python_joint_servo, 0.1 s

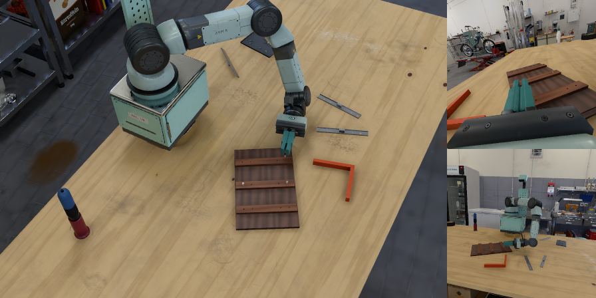R joints -51 84 -16 86 -53 79 -17, 426 50 68, 27 -96 -7, -96 -27 0, 5. Camera 917 -1001 1465, -37 53 -77, 86 51 -6
arm.servo_j([-0.887, 1.459, -0.276, 1.509, -0.928, 1.376, -0.304])
arm.gripper.move(0.005)

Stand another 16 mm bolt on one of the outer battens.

arm.servo_j([-0.880, 1.489, -0.273, 1.477, -0.923, 1.382, -0.303])
arm.gripper.move(0.003)
